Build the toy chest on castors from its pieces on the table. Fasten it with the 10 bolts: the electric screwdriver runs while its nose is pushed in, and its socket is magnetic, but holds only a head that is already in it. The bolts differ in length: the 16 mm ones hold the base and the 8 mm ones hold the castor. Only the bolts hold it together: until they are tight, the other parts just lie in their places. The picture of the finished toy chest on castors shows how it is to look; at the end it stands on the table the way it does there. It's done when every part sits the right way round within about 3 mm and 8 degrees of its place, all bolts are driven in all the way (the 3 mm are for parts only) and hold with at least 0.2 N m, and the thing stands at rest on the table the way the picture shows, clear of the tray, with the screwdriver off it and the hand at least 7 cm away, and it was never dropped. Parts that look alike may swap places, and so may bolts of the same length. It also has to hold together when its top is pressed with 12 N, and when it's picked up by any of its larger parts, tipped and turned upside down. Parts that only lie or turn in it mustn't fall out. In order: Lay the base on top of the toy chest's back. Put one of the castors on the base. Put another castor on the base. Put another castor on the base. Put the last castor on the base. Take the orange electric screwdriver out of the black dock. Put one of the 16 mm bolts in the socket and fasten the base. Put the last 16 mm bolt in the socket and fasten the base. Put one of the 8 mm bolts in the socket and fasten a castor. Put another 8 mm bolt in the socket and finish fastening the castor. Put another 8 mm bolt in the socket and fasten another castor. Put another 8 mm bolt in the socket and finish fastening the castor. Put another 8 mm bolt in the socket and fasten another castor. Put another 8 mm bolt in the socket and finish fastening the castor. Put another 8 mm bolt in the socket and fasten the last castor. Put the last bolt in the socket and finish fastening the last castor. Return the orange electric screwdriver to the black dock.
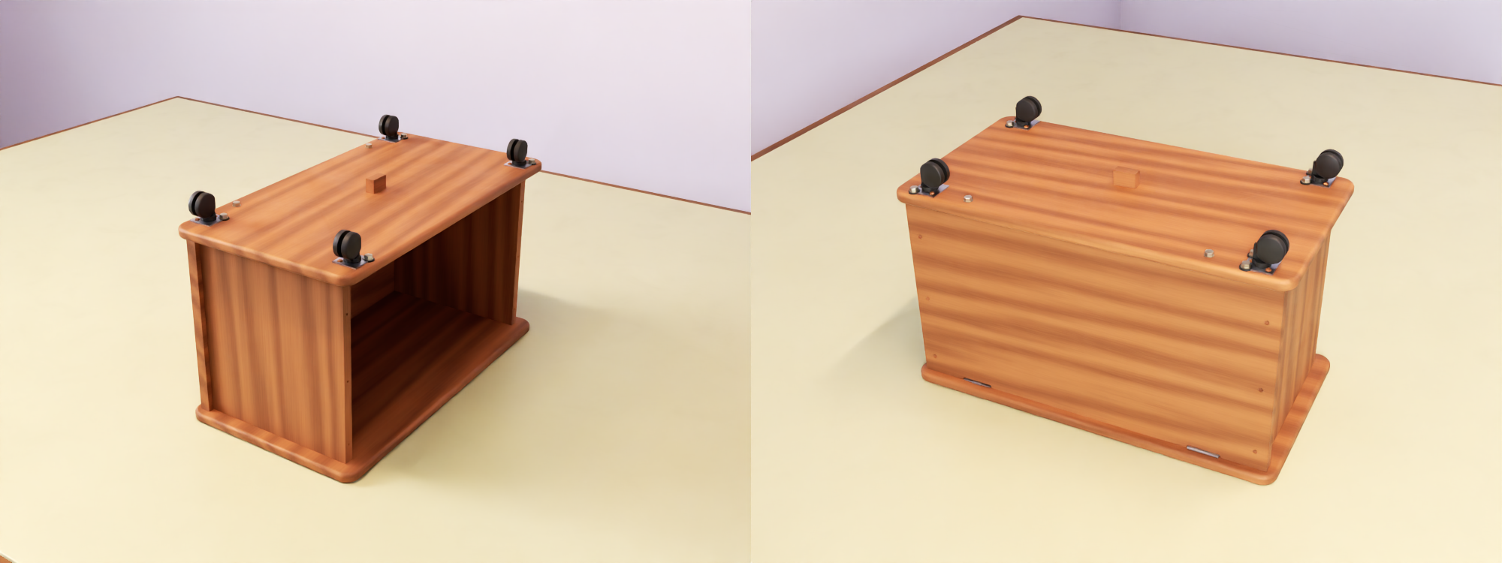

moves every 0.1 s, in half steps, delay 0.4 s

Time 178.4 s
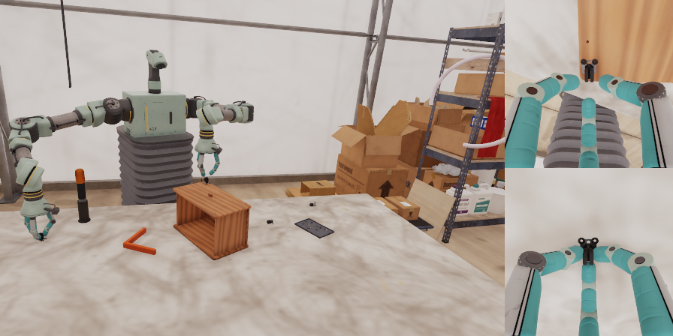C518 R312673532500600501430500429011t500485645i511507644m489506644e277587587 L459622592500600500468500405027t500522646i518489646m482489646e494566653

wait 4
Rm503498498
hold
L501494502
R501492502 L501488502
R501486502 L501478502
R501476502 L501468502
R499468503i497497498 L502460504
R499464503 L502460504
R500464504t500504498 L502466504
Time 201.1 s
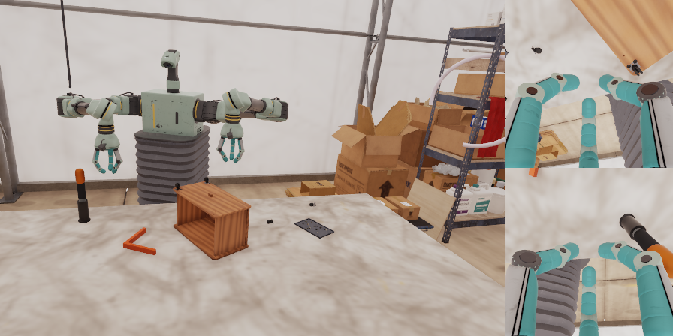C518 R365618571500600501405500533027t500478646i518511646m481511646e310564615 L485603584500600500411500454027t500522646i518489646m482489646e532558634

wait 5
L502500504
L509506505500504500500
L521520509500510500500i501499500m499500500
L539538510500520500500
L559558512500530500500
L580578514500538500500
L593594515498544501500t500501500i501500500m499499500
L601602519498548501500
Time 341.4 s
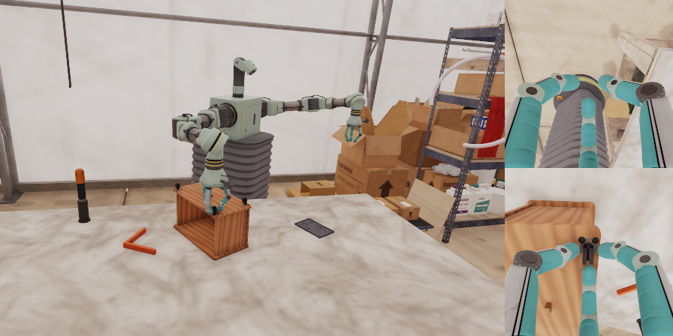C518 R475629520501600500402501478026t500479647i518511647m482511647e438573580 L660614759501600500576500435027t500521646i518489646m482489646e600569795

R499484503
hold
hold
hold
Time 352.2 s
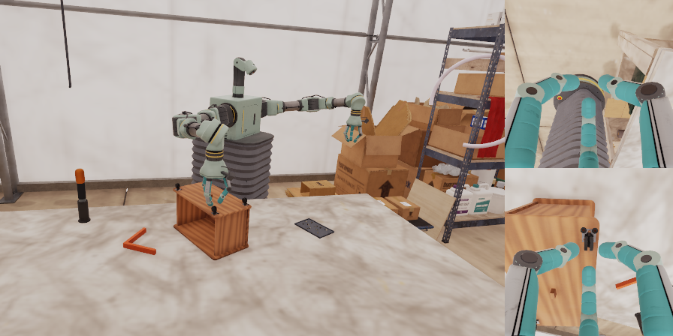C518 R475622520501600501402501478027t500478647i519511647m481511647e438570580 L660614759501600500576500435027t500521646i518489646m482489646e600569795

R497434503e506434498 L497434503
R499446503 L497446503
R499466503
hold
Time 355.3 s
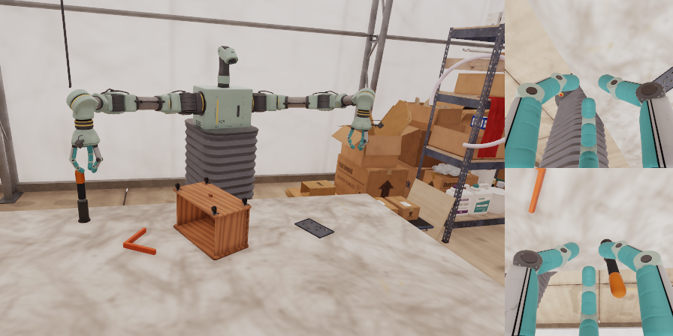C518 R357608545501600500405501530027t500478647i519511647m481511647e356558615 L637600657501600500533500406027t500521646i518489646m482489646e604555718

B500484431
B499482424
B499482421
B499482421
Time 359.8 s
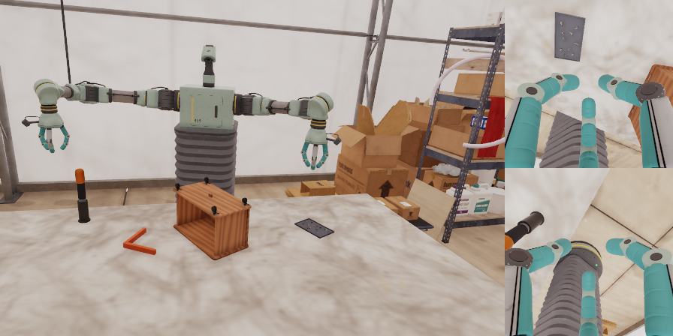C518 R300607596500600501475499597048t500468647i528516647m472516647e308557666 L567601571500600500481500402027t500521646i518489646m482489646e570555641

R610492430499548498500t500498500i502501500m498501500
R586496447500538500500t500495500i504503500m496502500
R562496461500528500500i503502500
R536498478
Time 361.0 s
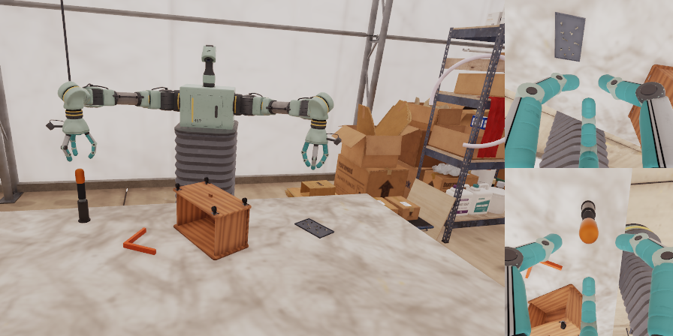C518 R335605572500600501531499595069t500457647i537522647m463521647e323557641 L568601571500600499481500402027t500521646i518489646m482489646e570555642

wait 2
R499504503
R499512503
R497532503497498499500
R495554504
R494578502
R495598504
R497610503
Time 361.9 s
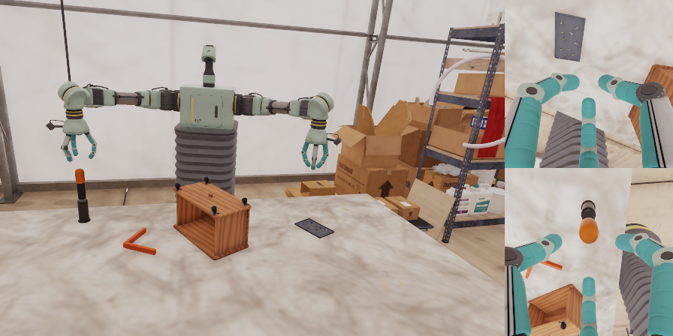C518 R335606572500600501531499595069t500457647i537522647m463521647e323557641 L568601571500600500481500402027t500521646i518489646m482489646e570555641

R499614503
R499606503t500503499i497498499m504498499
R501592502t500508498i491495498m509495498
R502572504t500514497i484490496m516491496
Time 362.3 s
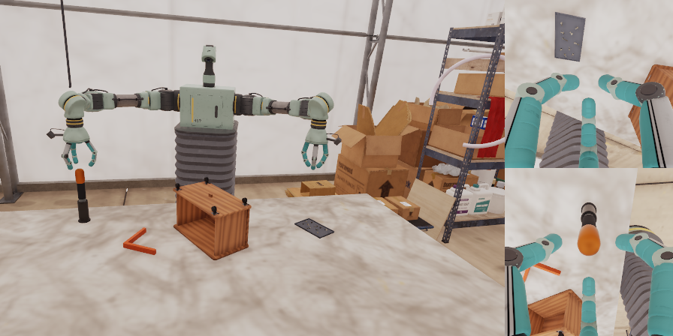C518 R335616572500600500531500595069t500457647i537522647m463521647e322563642 L568600571500600499481500402027t500521646i518489646m482489646e570555641

R502554504t500520495i476486492m524486492
R500538504t500497502i504502502m495503502
R499528503t500490503
R499522503t500488503i516509505m484510505
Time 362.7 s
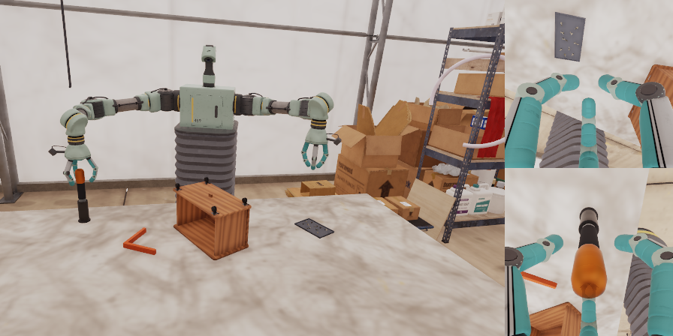C518 R335632572500600500530500595063t500460646i534520646m467519646e322572642 L568601571500600500481500402027t500521646i518489646m482489646e570555641

R501518502i507504501m493504501
R501514502i502501500m498501500
R501510502
hold
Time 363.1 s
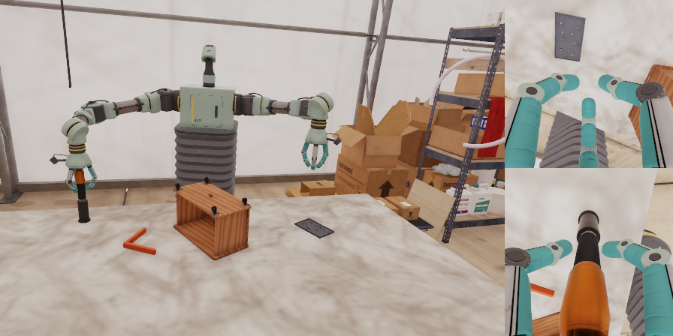C518 R335640573500600500531500595048t500466646i527515646m473515646e322576642 L568601571500600499481500402027t500521646i518489646m482489646e570555642

hold
hold
hold
R500506504
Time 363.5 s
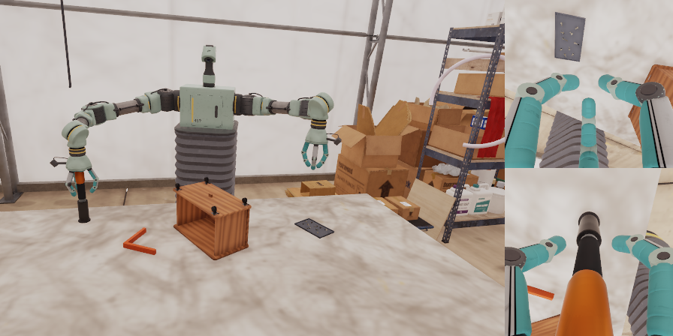C518 R335642572500600500531500595061t500462647i534519647m467519647e323577642 L568600571500600499481500402027t500521646i518489646m482489646e570555641

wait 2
Rt500504500i496498500m504498500e504492494
Rt500505500i495498500m505497500
Rt500505500i495497500
Rt500505500i495497500m505497500
Rt500505500i496497500m504498500
Rt500508497i489494496m511493496
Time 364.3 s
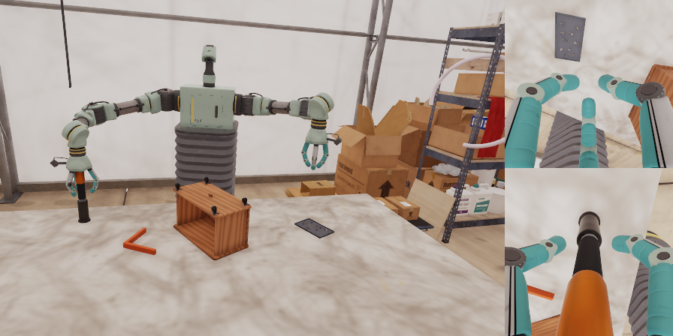C518 R335643572500600499531501595060t500462647i533519647m467519647e323577642 L568601571500600499481499402027t500521646i518489646m482489646e570555641

Rt500519493i476486489m524486489
Rt500523490i472484484m528484484
Rt500497503i506503503m494503503
Rt500501501i495497499m505498500
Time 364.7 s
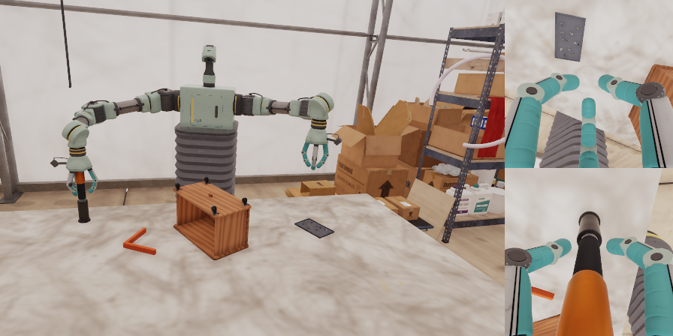C518 R335643572500600499531501595046t500469646i527515647m473516647e322575642 L568601571500600499481500402027t500521646i518489646m482489646e570555641

Rt500510496i483490492m516491492
Rt500517492i477487487m522488487
Rt500517492i477487486m522488486
R499504503t500520489i474485481m526486481
Rt500523487i470483478m530484478
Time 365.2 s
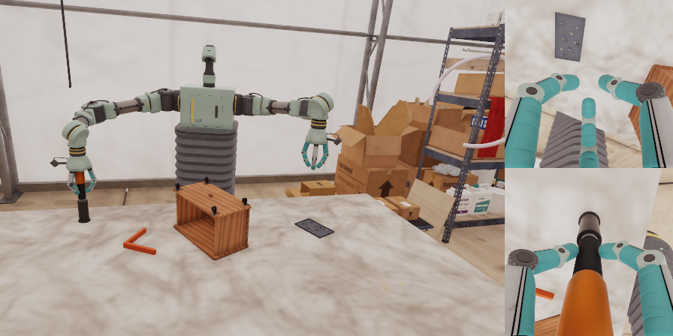C518 R335643572500600499531500595028t500477645i519511644m482510644e322575642 L568601571500600499481499402027t500521646i518489646m482489646e570555641

Rt500525485i468481475m532482475
Ri468481474m532482474
Rt500525485
hold
hold
hold
Ri468480474
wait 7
R499498503
R499492503
R499480503m533483474
R499464503
R499438503
R499412503
R499388503m532482474
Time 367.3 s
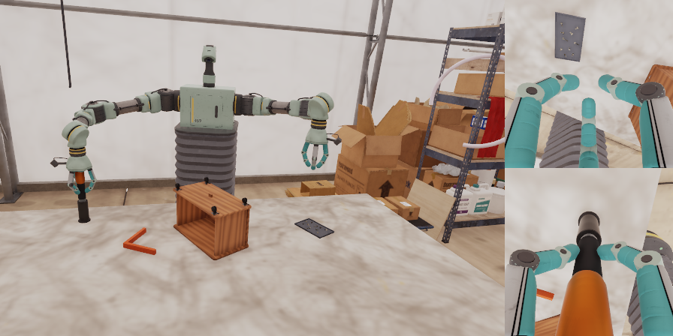C518 R335643572500600500531500595022t500480644i516510644m484508644e322575642 L568601571500600500481500402027t500521646i518489646m482489646e570555641

R499376503i467481473
R502376504
R503388503
R503410503
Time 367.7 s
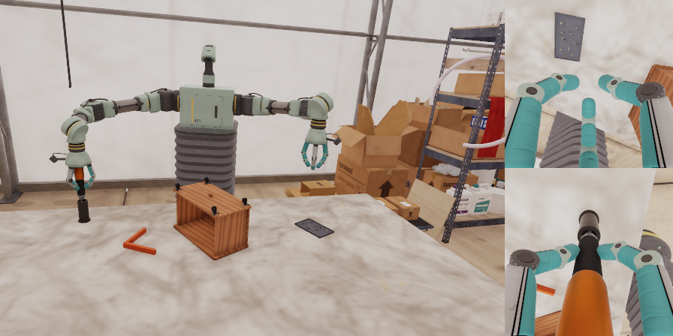C518 R335636572500600500531500595022t500480644i517509644m485509644e322572642 L567600571500600500481500402027t500521646i518489646m482489646e570555642

R503434503
R502458504
hold
hold
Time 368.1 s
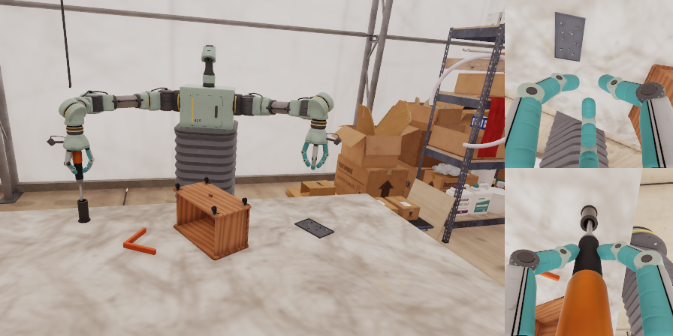C518 R334619572500600500531500595022t500480644i517509644m485509644e321563643 L568600571500600500481500402027t500521646i518489646m482489646e570555642

hold
hold
R501496502i468480473
hold
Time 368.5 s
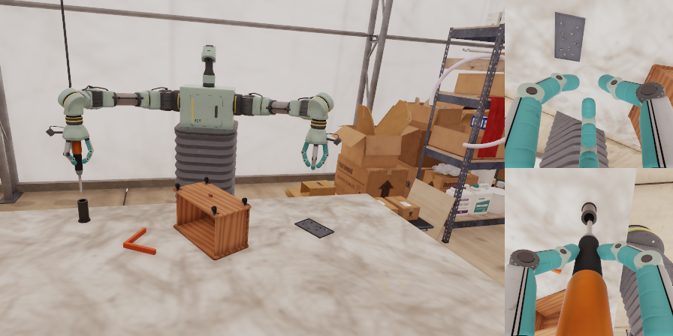C518 R335611572500600500531500595022t500480644i517509644m485509644e321559642 L568601571500600500481500402027t500521646i518489646m482489646e570555642

hold
hold
Rm531482474
hold
hold
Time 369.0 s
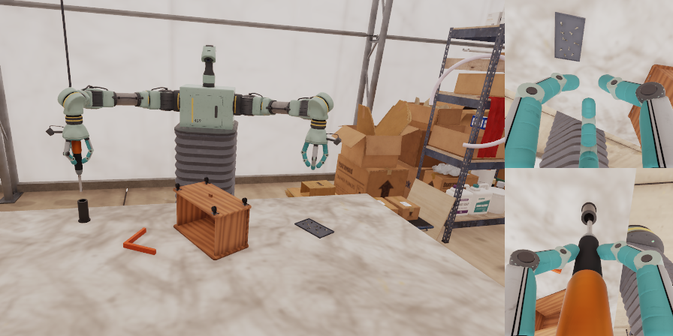C518 R335611572500600500531500595022t500479644i517509644m485509644e322558642 L568601571500600500481500402027t500521646i518489646m482489646e570555642

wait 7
Ri467481473
hold
hold
hold
hold
hold
hold
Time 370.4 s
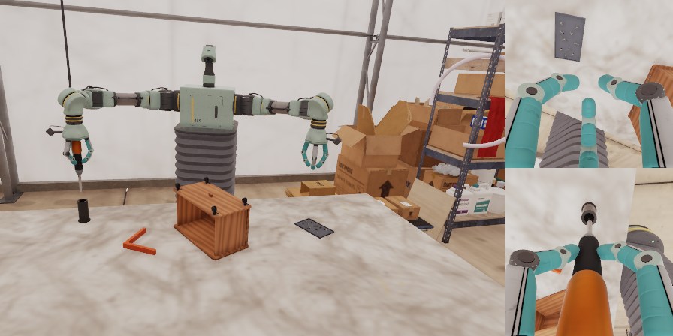C518 R335611572500600500531500595022t500479644i517509644m484509644e322559642 L568601571500600500481500402027t500521646i518489646m482489646e570555642

hold
hold
hold
hold
hold
hold
hold
Ri468480473
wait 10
Rm531481474
hold
hold
hold
hold
hold
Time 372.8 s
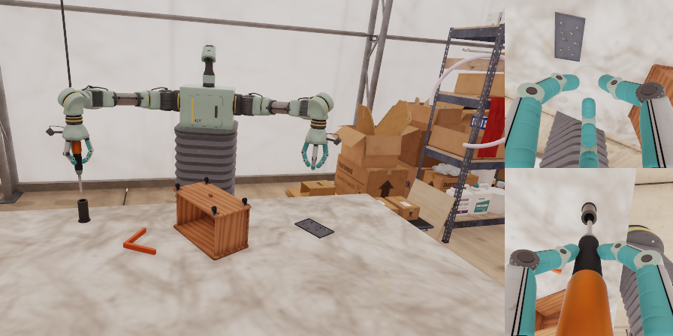C518 R335611572500600500531500595022t500479644i517509644m485509644e322559642 L568601571500600500481500402027t500521646i518489646m482489646e570555642

hold
Rt500525486
hold
hold
hold
hold
hold
hold
hold
hold
hold
hold
hold
hold
hold
hold
hold
hold
Ri468480472
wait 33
B499503500
B496514500
B492529501
B487544501
Rt501524486 B485552501
B484554501
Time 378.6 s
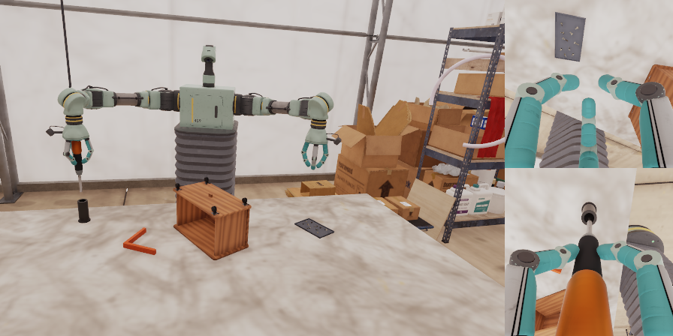C518 R335611572501600500531500595022t500479644i517509644m484508644e322559642 L568600571500600500481500402027t500521646i518489646m482489646e570555642

B486547501
B490535501
B495518500
hold
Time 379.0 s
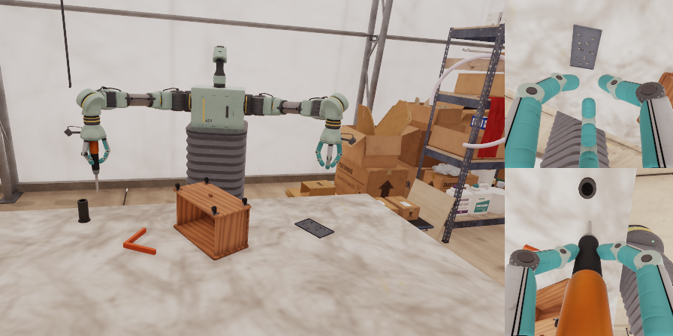C518 R353611578500600500530500595022t500479644i517509644m484508644e337558647 L586601577500600499481499402027t500521646i518489646m482489646e586555647

hold
hold
hold
hold
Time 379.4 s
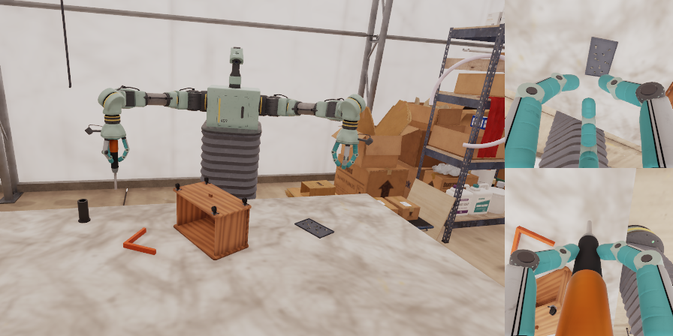C518 R367610581500600500530500595022t500479644i517509644m484508644e352559650 L600601581499600499481499402027t500521646i518489646m482489646e600555651

hold
hold
Rt501524486
Rt501524486
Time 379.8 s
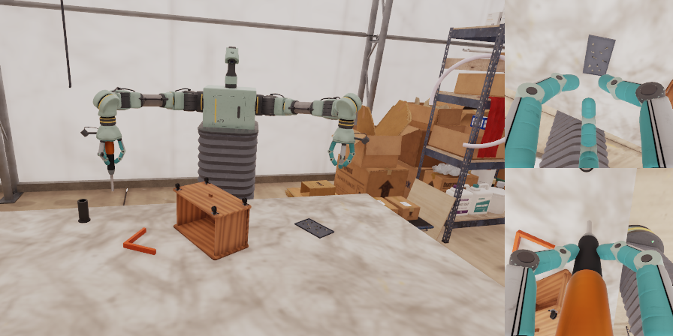C518 R364612581501600500530500595022t500479644i517509644m484508644e351559651 L597600580501600500481500402027t500521646i518489646m482489646e600555651

Rt501524486
Rt501524486
Rt501524486
Rt501524486
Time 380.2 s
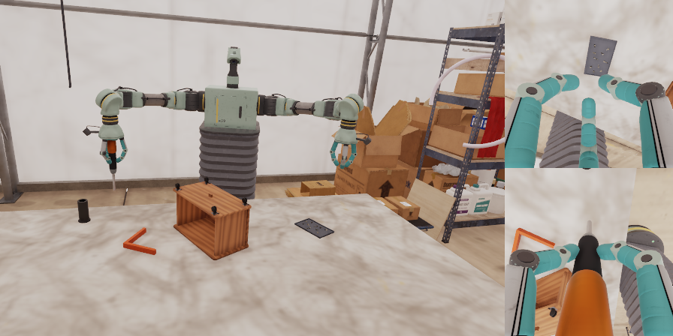C518 R365611581500600500530500595022t500479644i517509644m484508644e352559650 L598601581500600500481500402027t500521646i518489646m482489646e600555651

Rt501524486
Rt501524486 Lt500501500i501500500m499500500
Rt501524486 Lt500509503i508496503m492496503
Rt501524486 Lt500528506i525486506m475486506
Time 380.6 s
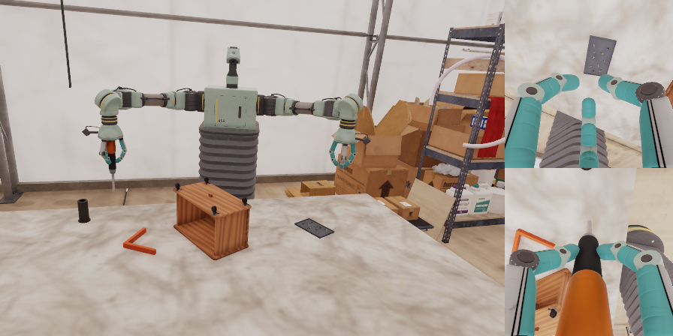C518 R365611581500600500530500595022t500479644i517509644m484508644e352559651 L598601581500600500481500402027t500521646i518489646m482489646e600555651

Rt501524486 Lt500547503i541476503m459476503
Rt501524486 Lt500548498i544474498m456474498
Rt501524486 Lt500532495i531482494m468482494
Rt501524486 Lt500518495
Rt501524486
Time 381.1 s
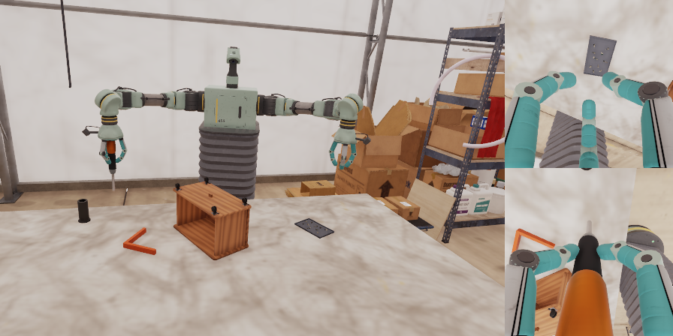C518 R365611581500600500530500595022t500479644i517509644m484508644e352559650 L598601581500600500481500402046t500532650i526485650m474485649e600555651

Rt501524486
Rt501524486 Lt500500499
Rt501524486 Lt500499500
Rt501524486 L498500505500498500500t500493500i496503500m505503500
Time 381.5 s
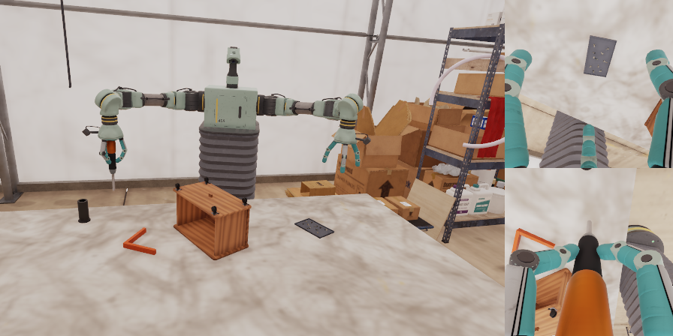C518 R365611581500600500530500595022t500479644i517509644m484508644e352559650 L598601581500600500481500402142t500579648i568460648m431460647e600555651

Rt501524486 L493510505500492500500
Rt501524486 L486526508500480500500t500489500i491505500m509505500
Rt501524486 L476550510500464500500t500490500i490505500m511506500
Rt501524486 L464572513500448500500t500491500i490505500m511506500
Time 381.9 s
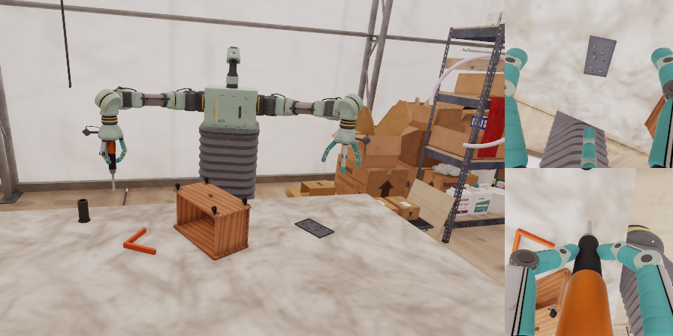C518 R365611581500600500530500595022t500479644i517509644m484508644e352559650 L598601581500600500481500402142t500582646i570459647m429459646e600555651

Rt501524486 L453596513500432500500t500494500i490505500m510506500
Rt501524486 L445612514500420500500t500495500i490506500m511506500
Rt501524486 L442620516500412500500t500495500i490506500m511506500
Rt501524486 L439622519500412500500t500493500i490506500m511506500
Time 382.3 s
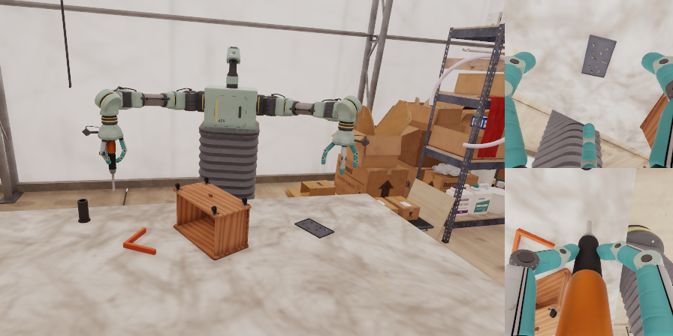C518 R365611581500600500530500595022t500479644i517509644m484508644e352559650 L596604581500600500489500401126t500571647i561465647m439465647e601558651

Rt501524486 L442614518498416501500t500492500i490506500m511506500
Rt501524486 L450600516498426501500t500491500i490506498m510506496
Rt501524486 L462576512498442501500t500491500i490506494m510506492
Rt501524486 L473554509500460500500t500491500i490506490m511506487
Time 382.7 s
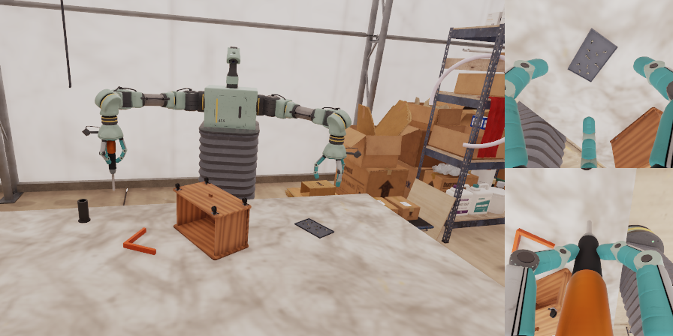C518 R365611581500600500530500595022t500479644i517509644m484508644e352559650 L589619582501600500526500403101t500563647i550471647m452472647e601569652

Rt501524486 L485530506500476500500t500492500i489506488m510506490
Rt501524486 Lt500488493i490506491m510506493
Rt501524486 Lt500488490i491505495m509505498
Rt501524486 Lt500488487i491505498m510506499
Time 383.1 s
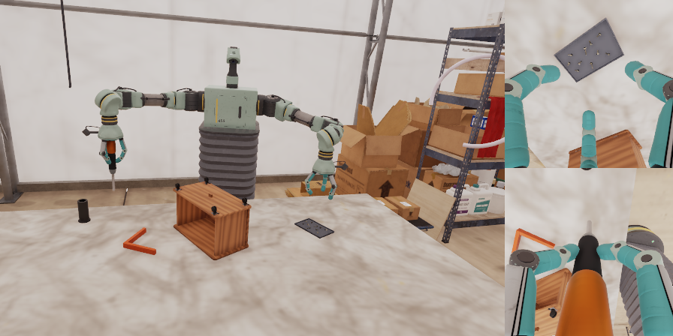C518 R365611581500600500530500595022t500479644i517509644m484508644e352559650 L581636584501600500562499421075t500553647i537478645m465480643e600580653

Rt501524486 Lt500489492i489506500m511506500
Rt501524486 Lt500491495i490506500m511506500
Rt501524486 Lt500493499i490506500m505503500
Rt501524486 Lt500495499i495503499m505503499
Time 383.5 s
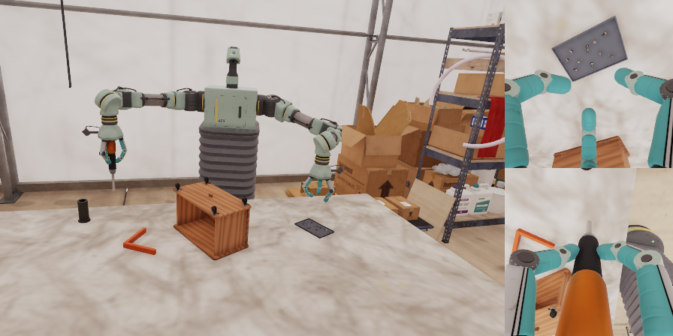C518 R365611581500600500530500595022t500479644i517509644m484508644e352559650 L579640585501600500570499428047t500539641i525486633m477487633e600583653

Rt501524486i467480471 Lt500495500i495503500
Rt501524486 Lt500491500m503502500
Rt501525486 Lt500487500
Rt501525486 Lt500496498i496503497m504503497
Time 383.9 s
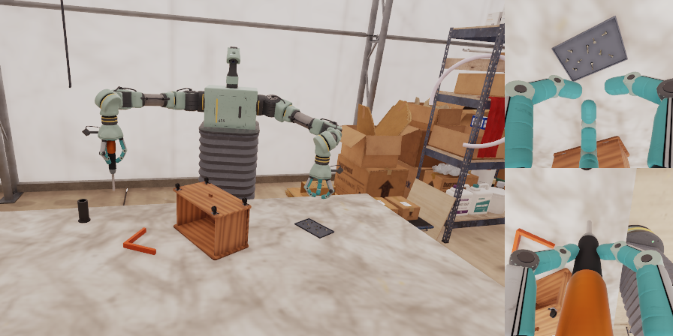C518 R365611581500600500530500595022t500479644i517509644m484508644e352559650 L579640585501600500570499428022t500527633i513492633m488493633e600583653

Rt501524486 Lt500491494i487508490m513507490
Rt501524486 Lt500487489i481511481m520511481
Rt501525486 Lm517509484
Rt501525486 Lt500491495i484506487m515506487
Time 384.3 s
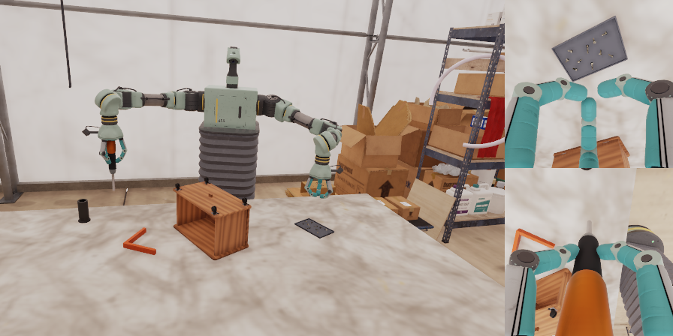C518 R365611581500600500530500595022t500479644i517509644m484508644e352559650 L579640585501600500570499428010t500517633i509495633m491495633e600583653

Rt501525486 Lt500493496i487505489m513505489
Rt501524486 Lt500495497i489504491m511504491
Rt501524486 Lt500504504i503495503m497496503
Rt501525486 Lt500500504
Rt501525486
